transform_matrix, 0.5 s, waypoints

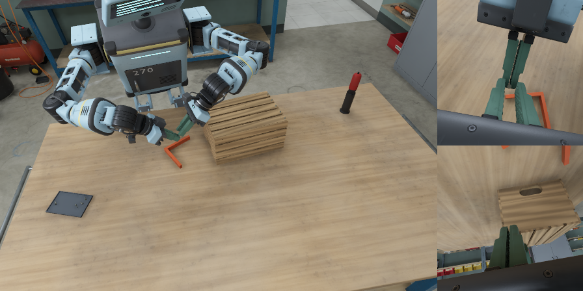R 579 10 198, -7 70 -71, -100 -9 0, 2. L 577 34 222, 7 -70 -71, -100 -9 0, 16. Base. Camera 1342 -27 931, -66 17 -73, 30 95 -4
right matrix: 0.063 -0.996 -0.066 0.579 -0.705 -0.091 0.703 0.010 -0.706 0.002 -0.708 0.198; gripper: 0.002
left matrix: 0.060 -0.996 0.065 0.577 -0.708 -0.088 -0.701 0.034 0.704 -0.004 -0.710 0.222; gripper: 0.016
base: 0.000 0.000 0.000

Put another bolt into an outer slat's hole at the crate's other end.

right matrix: 0.063 -0.996 -0.066 0.579 -0.705 -0.091 0.704 0.010 -0.707 0.002 -0.707 0.198; gripper: 0.000
left matrix: 0.060 -0.996 0.065 0.577 -0.708 -0.089 -0.701 0.028 0.704 -0.004 -0.710 0.215
